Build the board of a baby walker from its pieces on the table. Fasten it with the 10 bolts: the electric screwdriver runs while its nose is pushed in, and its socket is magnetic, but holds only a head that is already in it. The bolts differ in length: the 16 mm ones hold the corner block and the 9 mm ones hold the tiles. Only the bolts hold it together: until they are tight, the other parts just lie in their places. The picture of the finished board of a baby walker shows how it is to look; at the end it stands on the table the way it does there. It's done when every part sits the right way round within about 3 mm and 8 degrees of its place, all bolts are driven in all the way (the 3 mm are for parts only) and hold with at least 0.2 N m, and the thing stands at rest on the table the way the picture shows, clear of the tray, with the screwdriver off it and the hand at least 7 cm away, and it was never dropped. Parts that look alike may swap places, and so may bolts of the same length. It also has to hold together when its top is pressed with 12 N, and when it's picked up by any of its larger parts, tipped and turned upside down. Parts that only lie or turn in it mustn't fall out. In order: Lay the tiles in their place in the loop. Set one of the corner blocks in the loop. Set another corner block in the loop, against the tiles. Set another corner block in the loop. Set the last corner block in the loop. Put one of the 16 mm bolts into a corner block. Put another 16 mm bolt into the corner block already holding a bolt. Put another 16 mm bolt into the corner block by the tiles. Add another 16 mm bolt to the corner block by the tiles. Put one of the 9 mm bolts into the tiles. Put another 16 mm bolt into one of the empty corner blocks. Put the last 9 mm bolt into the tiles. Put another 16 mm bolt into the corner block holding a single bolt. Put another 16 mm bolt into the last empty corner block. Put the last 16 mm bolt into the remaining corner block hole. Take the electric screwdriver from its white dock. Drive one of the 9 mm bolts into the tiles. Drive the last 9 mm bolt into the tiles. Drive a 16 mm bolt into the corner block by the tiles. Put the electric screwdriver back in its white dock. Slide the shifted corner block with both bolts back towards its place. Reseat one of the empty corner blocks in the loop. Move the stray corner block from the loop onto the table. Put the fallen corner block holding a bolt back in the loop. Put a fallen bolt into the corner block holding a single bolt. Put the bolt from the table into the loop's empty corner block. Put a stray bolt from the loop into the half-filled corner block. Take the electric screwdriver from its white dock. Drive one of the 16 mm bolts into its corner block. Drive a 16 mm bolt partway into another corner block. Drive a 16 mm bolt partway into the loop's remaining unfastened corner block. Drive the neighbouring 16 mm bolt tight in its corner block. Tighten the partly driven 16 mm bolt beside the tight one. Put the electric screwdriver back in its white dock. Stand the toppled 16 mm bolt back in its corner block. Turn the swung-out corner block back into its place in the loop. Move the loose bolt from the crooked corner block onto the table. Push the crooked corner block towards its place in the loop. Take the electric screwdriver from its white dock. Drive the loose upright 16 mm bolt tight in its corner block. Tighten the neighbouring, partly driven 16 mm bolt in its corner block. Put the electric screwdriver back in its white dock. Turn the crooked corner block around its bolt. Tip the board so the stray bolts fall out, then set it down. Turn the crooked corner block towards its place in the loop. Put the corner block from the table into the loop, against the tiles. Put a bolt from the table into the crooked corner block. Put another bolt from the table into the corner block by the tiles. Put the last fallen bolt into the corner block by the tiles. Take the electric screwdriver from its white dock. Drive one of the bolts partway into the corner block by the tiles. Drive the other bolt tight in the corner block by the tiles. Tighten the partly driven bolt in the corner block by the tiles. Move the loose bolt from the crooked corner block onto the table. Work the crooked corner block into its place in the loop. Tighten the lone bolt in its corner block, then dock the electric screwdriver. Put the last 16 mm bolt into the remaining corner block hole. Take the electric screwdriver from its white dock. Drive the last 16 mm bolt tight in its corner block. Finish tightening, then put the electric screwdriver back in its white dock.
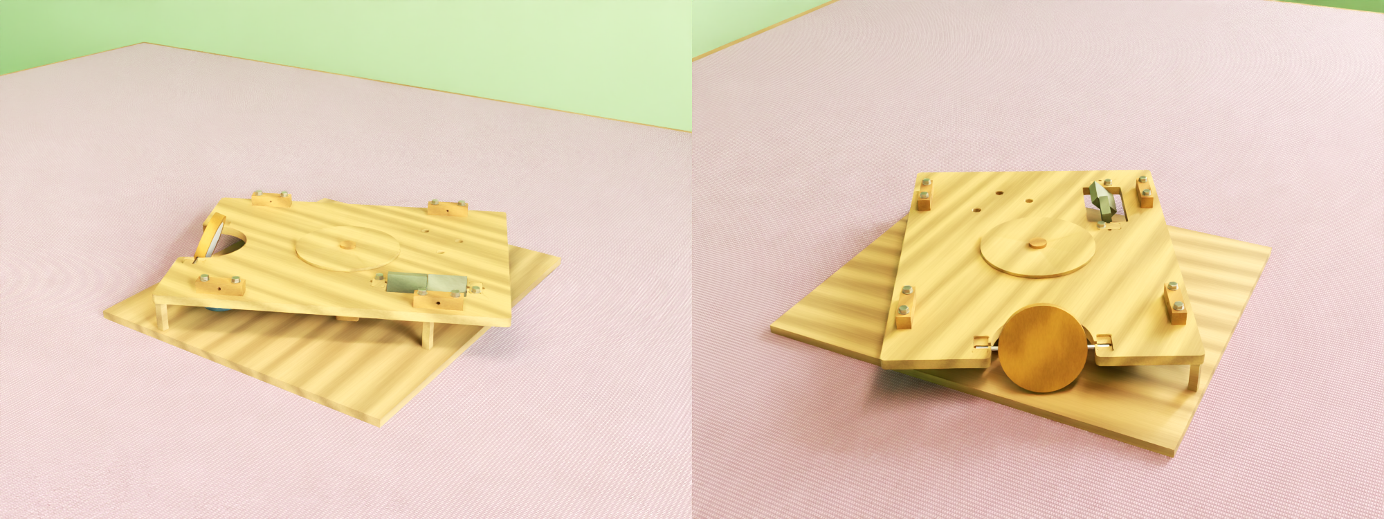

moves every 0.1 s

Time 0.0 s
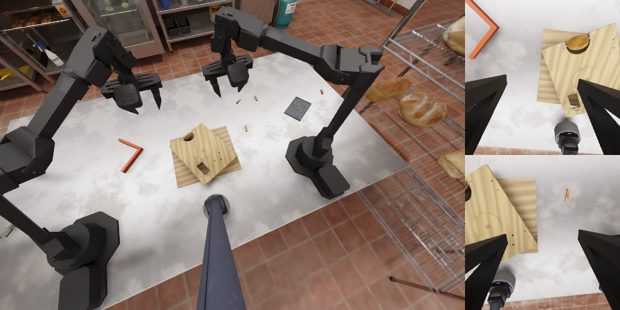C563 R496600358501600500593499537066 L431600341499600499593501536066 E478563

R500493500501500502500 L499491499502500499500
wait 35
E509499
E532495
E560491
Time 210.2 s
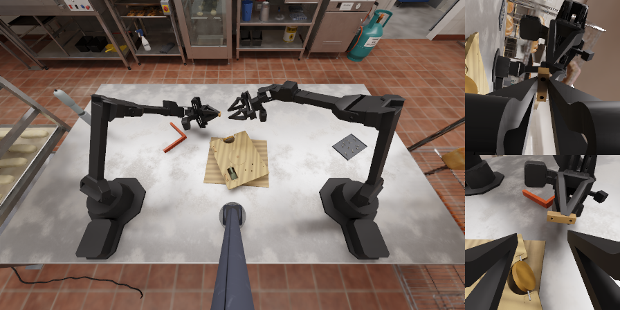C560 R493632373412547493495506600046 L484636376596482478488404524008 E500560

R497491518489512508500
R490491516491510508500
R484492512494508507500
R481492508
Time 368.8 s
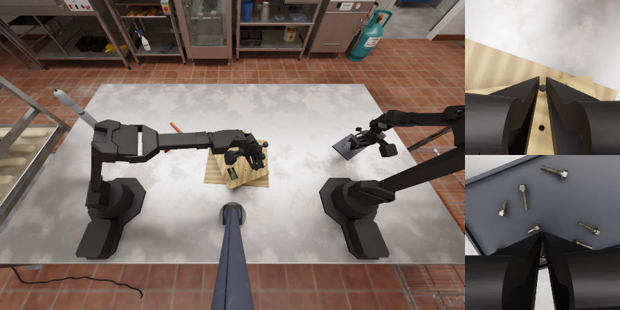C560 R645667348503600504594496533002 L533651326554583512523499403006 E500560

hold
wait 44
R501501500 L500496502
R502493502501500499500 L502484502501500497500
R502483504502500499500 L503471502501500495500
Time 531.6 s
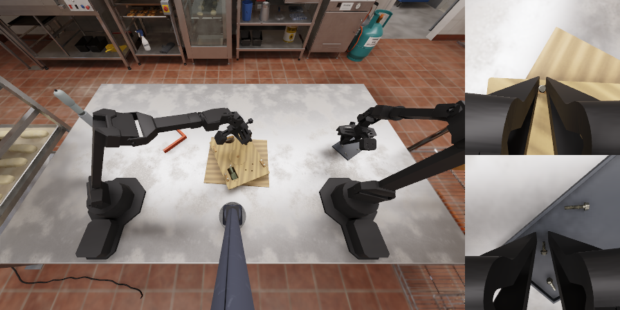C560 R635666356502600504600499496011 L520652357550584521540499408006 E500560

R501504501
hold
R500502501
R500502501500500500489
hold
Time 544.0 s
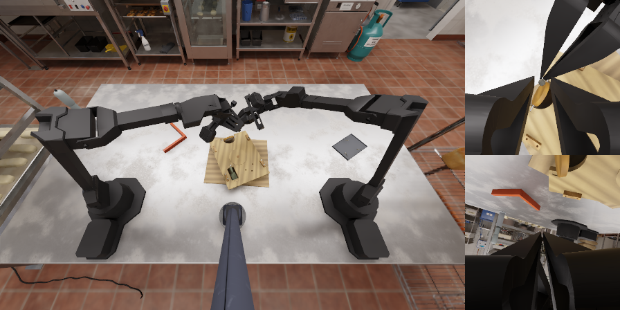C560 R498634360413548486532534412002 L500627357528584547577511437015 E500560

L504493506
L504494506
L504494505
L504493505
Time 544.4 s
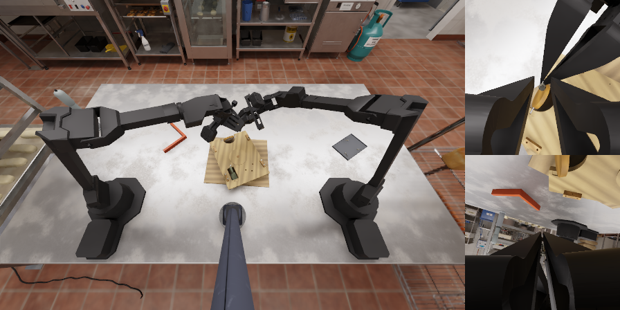C560 R498634360413548486532534412002 L500628358527584547577511437015 E500560

hold
L504491505
L503491504
L503491504502500498485
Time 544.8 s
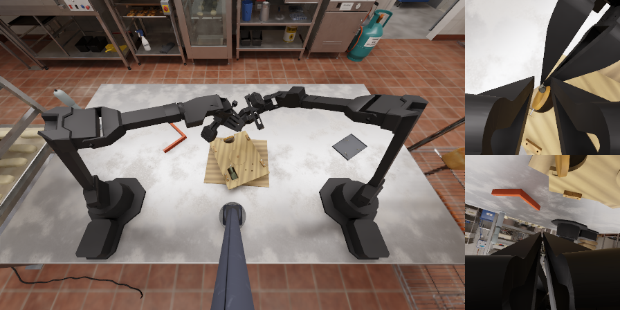C560 R498634360413548486532534412002 L500629359527584547577511437015 E500560

hold
hold
hold
hold
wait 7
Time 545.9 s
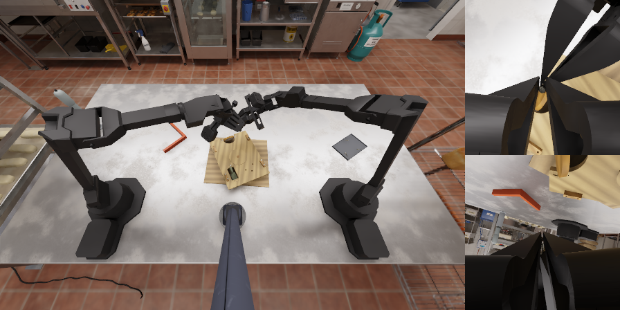C560 R498634360413548487532534412002 L500629359527584548577511437006 E500560

hold
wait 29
R498490501501500502515 L502489502
R498487501502500502509 L502487501
R499486501 L501485501502500497500
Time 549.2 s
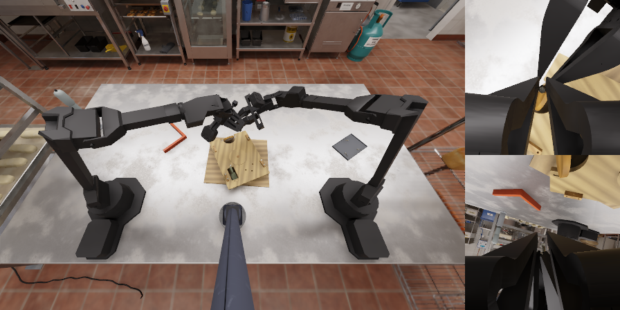C560 R498633361413548487532534412011 L500629359527584548577511437006 E500560

hold
R502484501
R507480501503500503500
R518477504505499502500 L500482499
R530477509510498501500 L499477495501500496500
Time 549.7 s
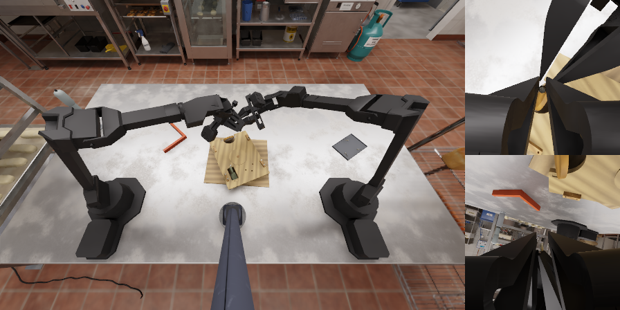C560 R500633361413548487533534412011 L500629359527584548577512437006 E500560

R538480515515496500500 L499475486500500496500
R541487520520495498500 L501475473497500496500
R540492521522493497500 L504486459494500497500
R539495521524492495500 L507504448491500499500
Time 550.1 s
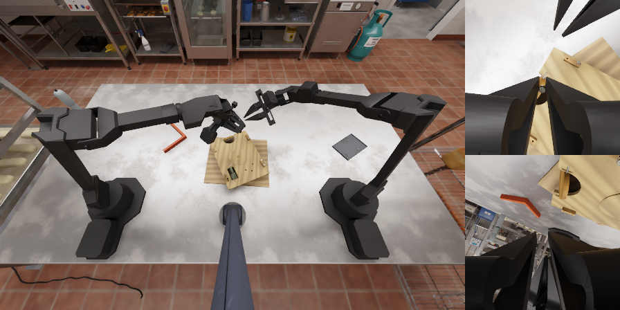C560 R512633366416553491539548421011 L501627353527585545577509437006 E500560

R538496519524491495500 L508516442489499501500
R539497518524491494500 L508518440489499501500
R540497517523491494500 L507518440489499501500
R542497517522491494500 L505520441489499502500
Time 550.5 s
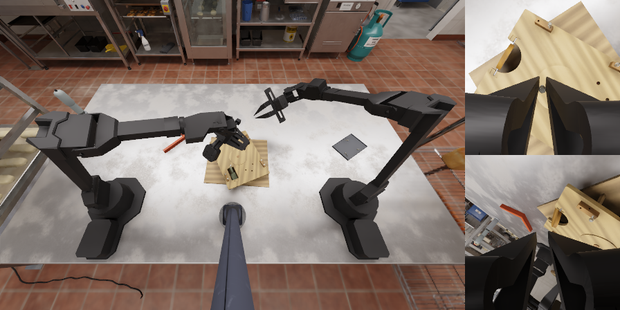C560 R524636373421561496550561439011 L503634335525591534578502437006 E500560

R542497516522490493500 L503521441488499503500
R543497515522489492500 L501523440489498504500
R543498514522489492503 L499524442489498504500
R543498512521488492500 L497524445490498504500
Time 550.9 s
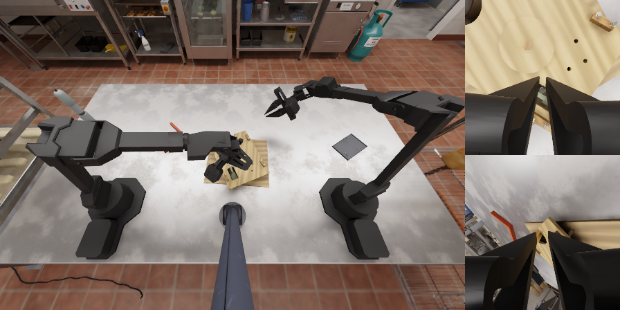C560 R538640378427569501563567461012 L504642316521595523579498439006 E500560

R543498512520488491500 L496524455492499503500
R544498511520488490500 L496523468495499502500
R545498509519487490500 L498520481497499501500
R546498508519487490500 L500516491
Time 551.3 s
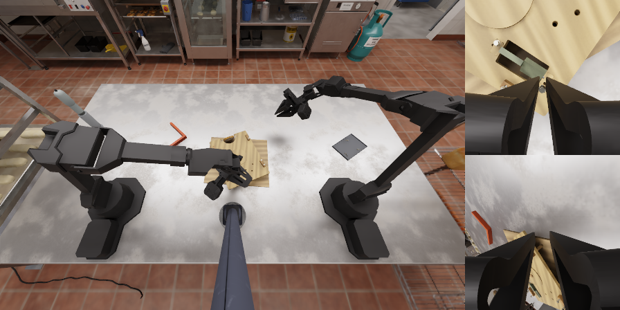C560 R552643381435576506574565484014 L503651304516597516580497440006 E500560

R546498508518486489500 L501510497
R546498507518486489500
R546498505517485488500 L502500500
R547498503516485488500
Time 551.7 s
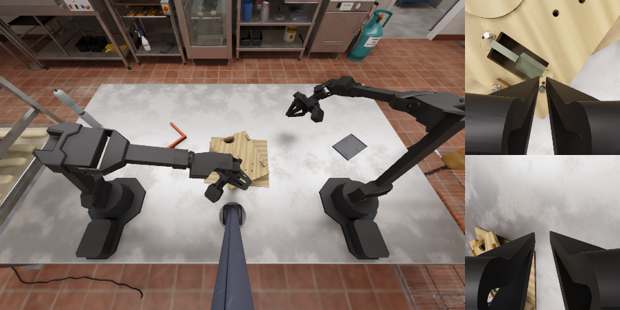C560 R567646383444582509583556509014 L502654303516597516580497441006 E500560

R549498503515485488500
R549498502514484488500
R549498499514484487500
R548498496513483487500
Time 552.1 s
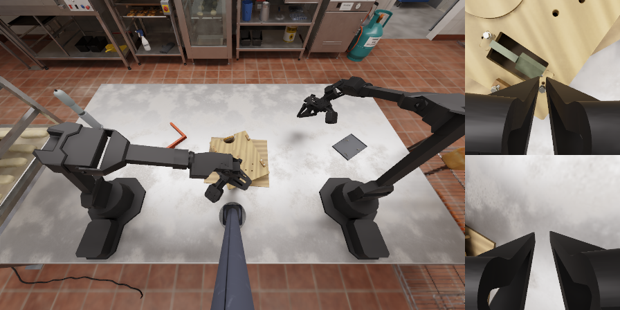C560 R582649384453588512586541531014 L502654303516597516580497441006 E500560

R548497494512483487500
R548497494511482486500
R549497493510482486500
R549497492509482486500
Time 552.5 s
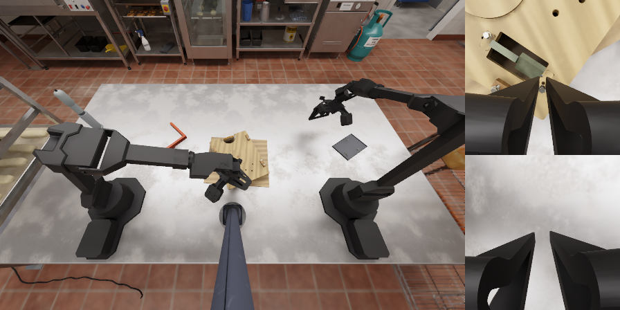C560 R598651382465593513582524552014 L502654303516597516580497441006 E500560

R549497490508482486500
R549496488507481486500
R548496486506481486500
R547496485505480487500
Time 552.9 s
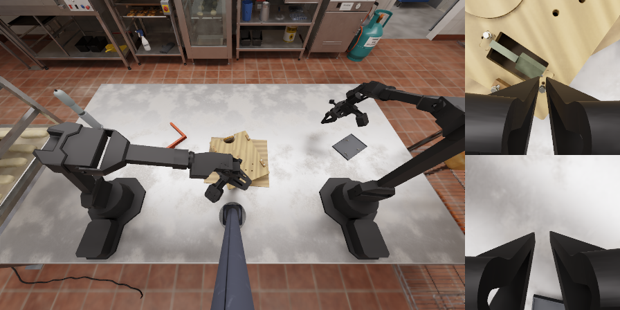C560 R613652378476596512570509571014 L502654303516597516580497441006 E500560

R547496484504480487500
R546495483503480487500
R546495481502480487500
R545494479501480487500
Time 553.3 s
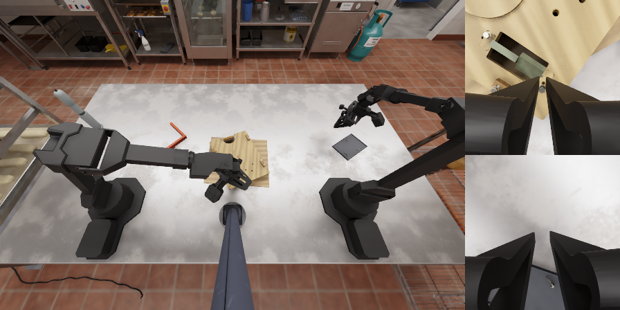C560 R628653372487599510552498585014 L502654303516597516580497441006 E500560

R544495478500480487500
R543497478500481487500
R538504480499483489500
R531514483499486492500
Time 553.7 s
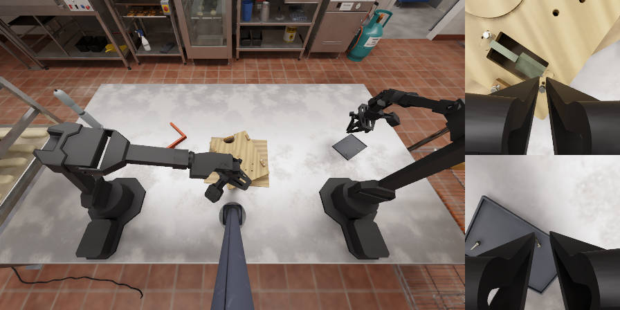C560 R641655365498600506531495595014 L502654303516597516580497441006 E500560

R522519487499490494500
R513520492
R506516496
R502509499500499499500
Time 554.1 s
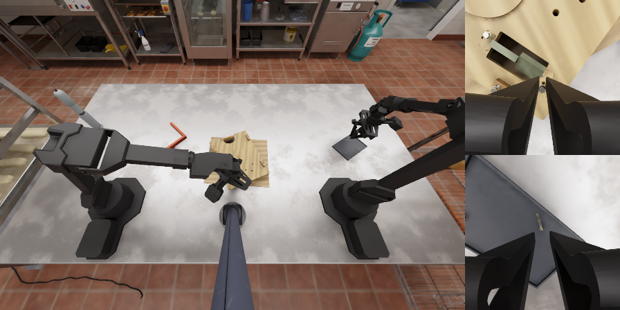C560 R647661362502600504522495597014 L502654303516597516580497441006 E500560

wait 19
L502496500
hold
hold
hold
hold
hold
hold
hold
hold
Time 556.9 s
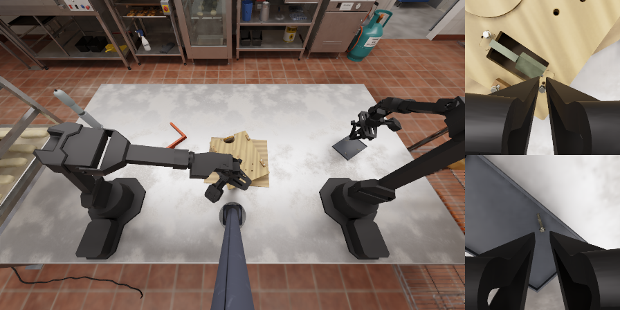C560 R647662362503600504522496597014 L502655303516598516580497441006 E500560

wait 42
R501499502
R499502501 L503497500
R499505501 L503499500
R498507501
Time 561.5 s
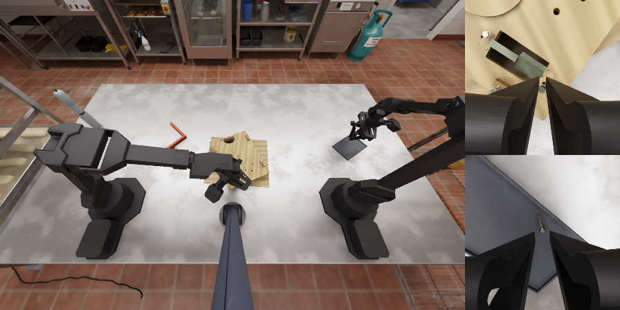C560 R647663362503600504522495597014 L502655303516597516580497441006 E500560

R499508501 L503500500
R499507501 L502500500
R500506501 L502500500
R500504501 L502500500
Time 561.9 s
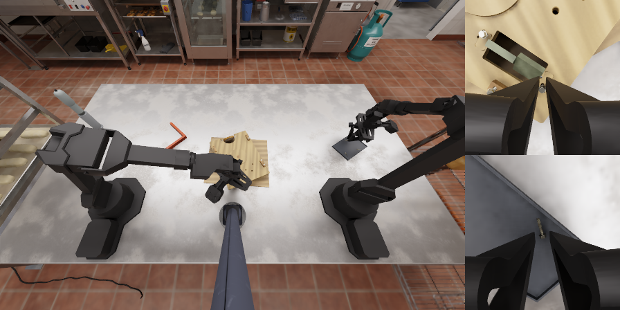C560 R646665362503600504522495597014 L503656303516597516580496441006 E500560

R500503501 L502500500
R500502501 L502500500
R499503501
L502499500
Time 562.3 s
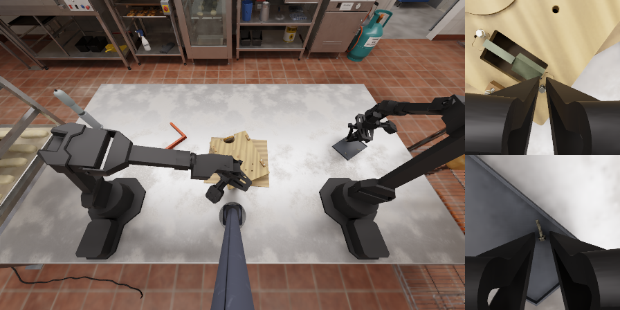C560 R646667362503600504522495597014 L503657303516597516580496441006 E500560

R499502500
R499502500
R499502500500500500486
hold
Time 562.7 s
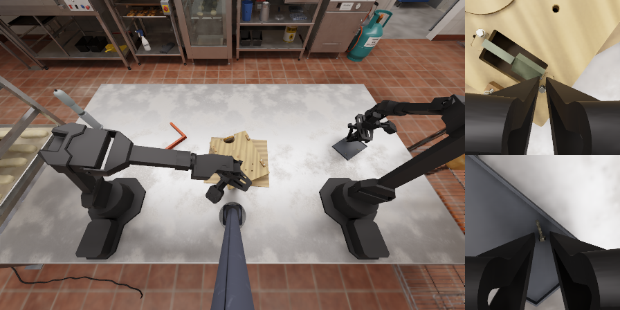C560 R646667362503600504522495597009 L503657303516598516580497441006 E500560

hold
hold
hold
hold
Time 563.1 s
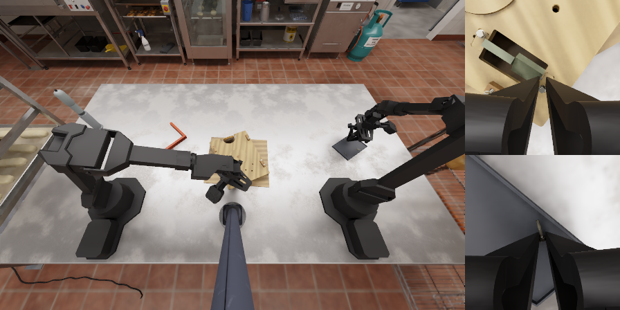C560 R646667362503600504522495597006 L503657303516598516580497441006 E500560

hold
hold
hold
hold
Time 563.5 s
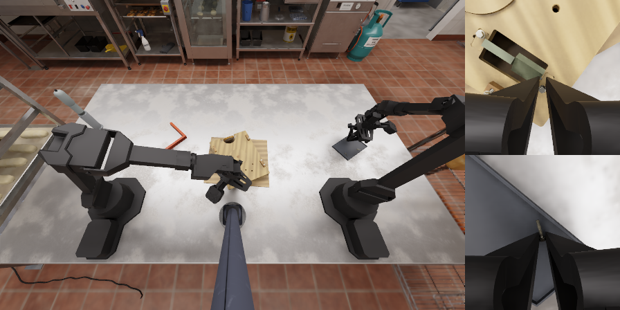C560 R646667362503600504522495597006 L503657303516598516580497441006 E500560

hold
hold
hold
hold
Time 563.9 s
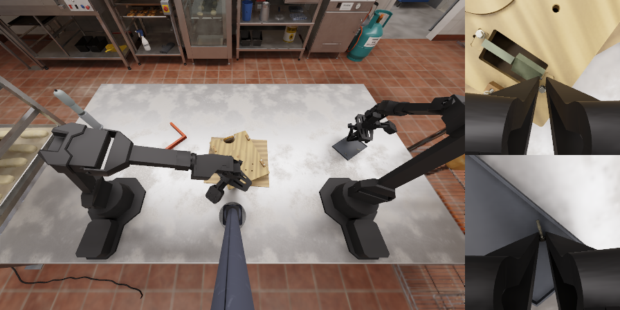C560 R646667362503600504522495597006 L503657303516598516580497441006 E500560

hold
hold
hold
hold
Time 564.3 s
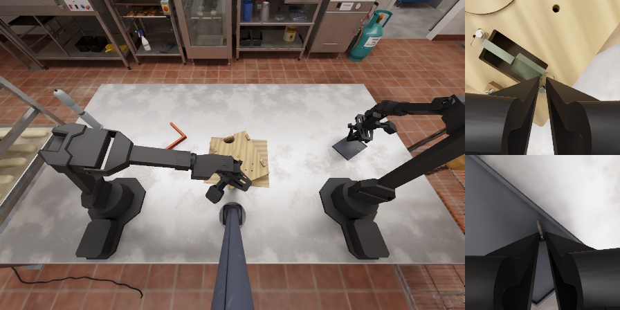C560 R646667362503600504522495597006 L503657303516598516580497441006 E500560

hold
hold
hold
R500500500
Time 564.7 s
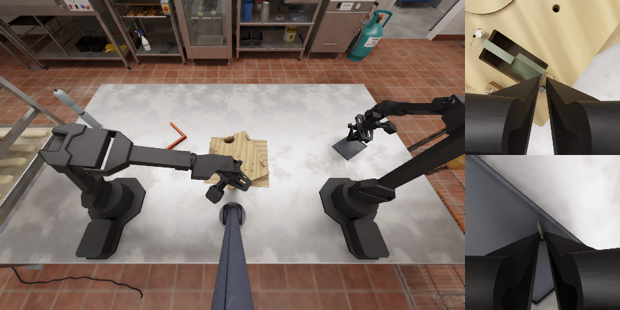C560 R646667362503600504522495597006 L503657303516598516580497441006 E500560

R503495499501500499500 L502497500
R505492497502500499500
R509492494
R511494492 L502497500500500499514
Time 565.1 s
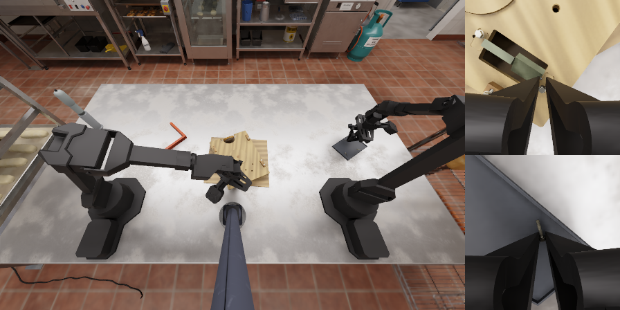C560 R647666361503600504522495598006 L503657303516597516580497441006 E500560

R510498493501501499500 L502497500500500499505
R506501496501500500500
hold
R504501498500501500514 L503490500500500498500
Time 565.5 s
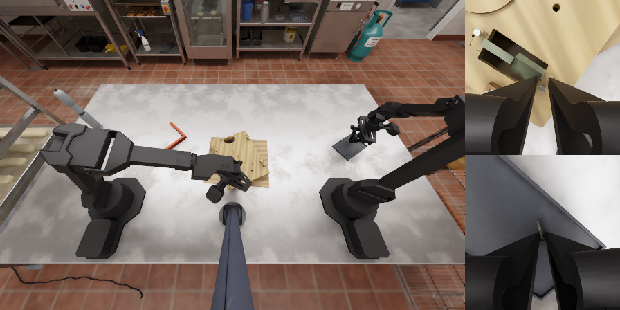C560 R649667359503600504521495598006 L503658303516598516580497441011 E500560

R504501498500501499507 L505477500500500496500
L504464503501500495500
R503501496 L503452509
R504496497500500500500 L498447520
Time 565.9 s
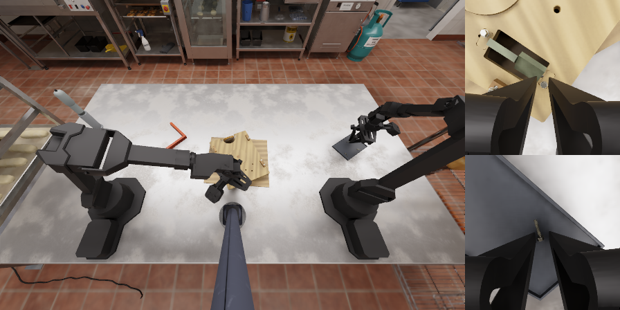C560 R649667360503600505522494597012 L502654304515598516580497440011 E500560

R505487500501500499500 L489453536500500496500
R506480502502500499500 L481462550500500498519
R506474504503501498500 L475469558
R505473507 L471473559
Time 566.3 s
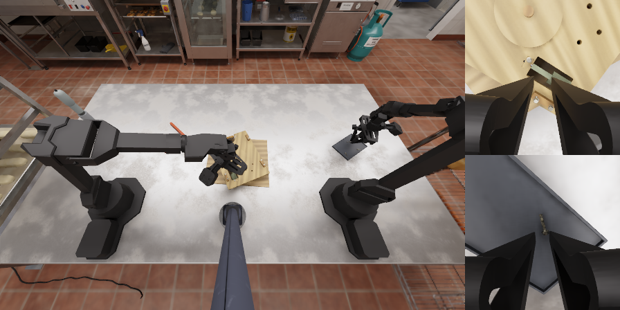C560 R649664358503600504522496597013 L497646316515598515579497439021 E500560

L468476556501499498500
R503485506 L467477553
L465477550501500498500
L463478549
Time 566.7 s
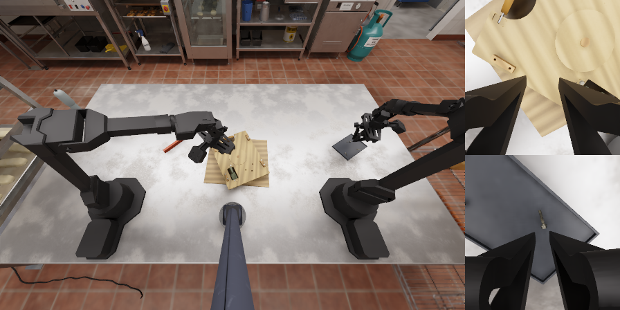C560 R650662359503600504522495597013 L487643334514598515579498439030 E500560

L460478548501500498500
L457478546
L454479544
L452479542502499498500
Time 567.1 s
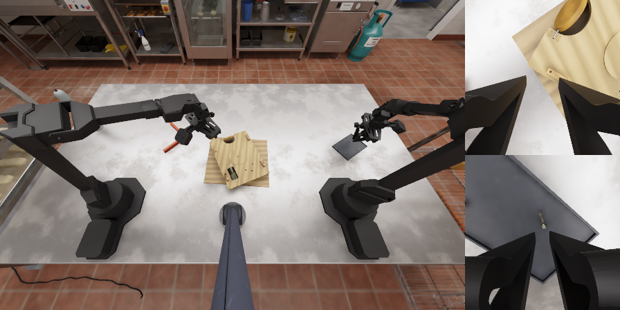C560 R650662359503600504522495597013 L473640349513598515579499438030 E500560

L450479539
L448479536502500498500
L447479533
L448479530502500498500
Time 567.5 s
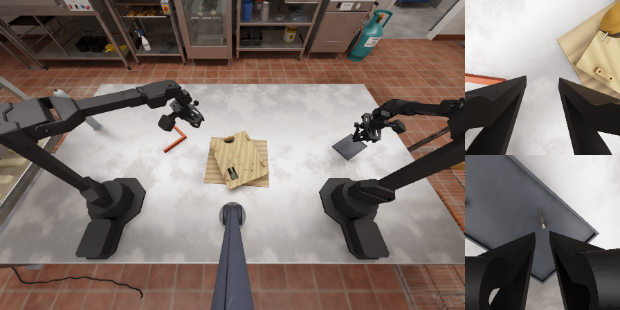C560 R650662359503600504522495597013 L457637361513598515578499437030 E500560

L452480524503500498500
L459482518
L469485512
L480487508
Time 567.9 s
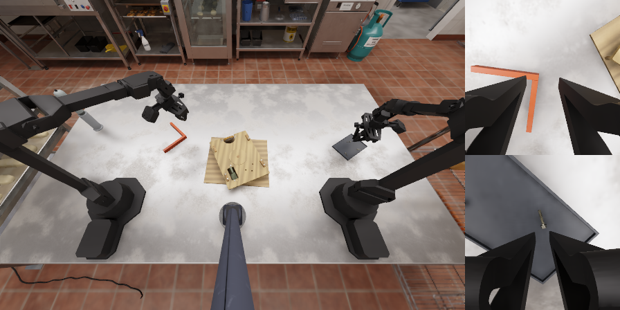C560 R650662359503600504522495597013 L442634368513598516578500437030 E500560

hold
L496489501
hold
hold
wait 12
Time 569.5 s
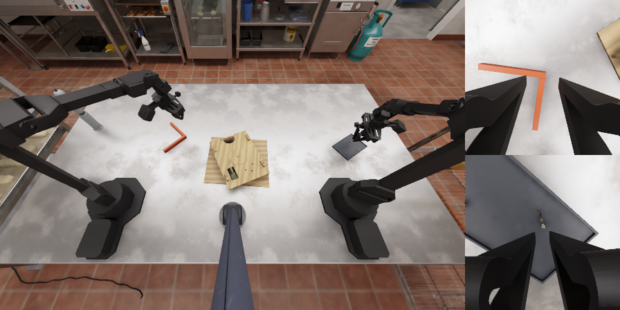C560 R650662359503600504522495597013 L440634369513598516578500438030 E500560

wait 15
R500493504502498499500
R497496502501497499503
R493498502501494500500
R490499503501492500496
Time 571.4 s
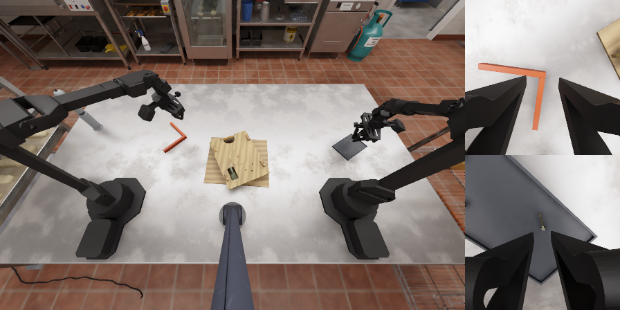C560 R649662359503600504519495598016 L440634369513598516578500438030 E500560

R490497504501491500500
R491494505502492499500
R492493505502493499500
R493493504502494499500
